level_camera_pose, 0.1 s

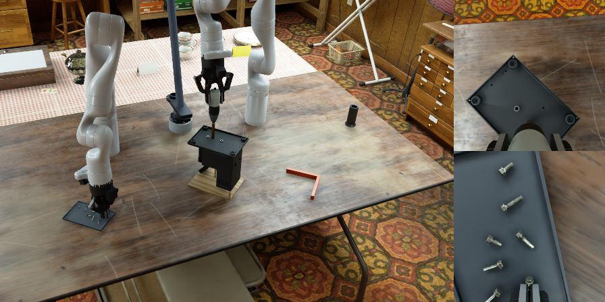R -352 1183 1267, 0 100 0, 56 0 83, 2. L 2 853 1494, 9 96 -28, -94 -1 -34, 36. Camera 1211, 3 58 81, 100 -5 0
R412796567500600500556500583002 L500713623509596472406499466036

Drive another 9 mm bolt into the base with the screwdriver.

R412796567500600500556500583000 L500715623509596472406500467000
